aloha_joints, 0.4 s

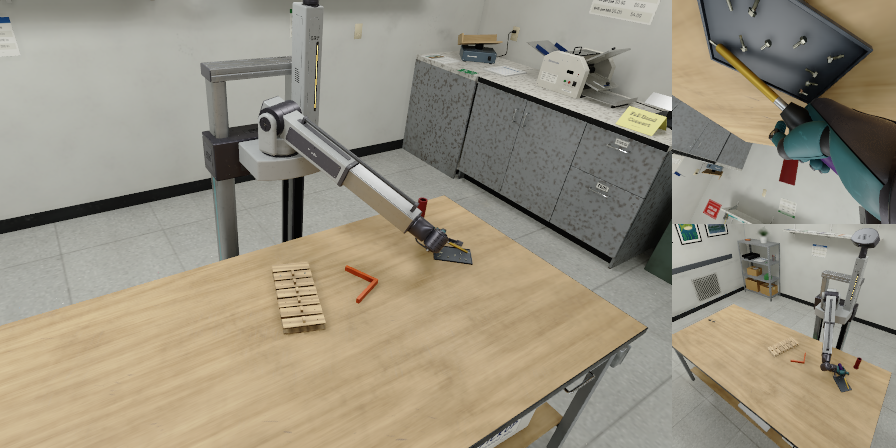R joints -25 69 274 58 -99 75, 546 462 831, -60 78 18, -29 0 -96, 0, tips 36 66 101, 19 31 73, 5 29 74, -8 26 68, -20 28 67. Torso joints 675. Base. Camera 1591 -749 1815, -69 47 -55, 53 85 6
[-0.434, 1.203, 0.274, 1.016, -1.724, 1.318, 0.00, 0.036, 0.066, 0.101, 0.019, 0.031, 0.073, 0.005, 0.029, 0.074, -0.008, 0.026, 0.068, -0.020, 0.028, 0.067, 0.675, 0.000, 0.000, 0.000]

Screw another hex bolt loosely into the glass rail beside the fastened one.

[-0.431, 1.222, 0.267, 1.015, -1.744, 1.333, 0.00, 0.033, 0.068, 0.100, 0.020, 0.030, 0.068, 0.005, 0.029, 0.074, -0.008, 0.027, 0.062, -0.017, 0.028, 0.053, 0.675, 0.000, 0.000, 0.000]
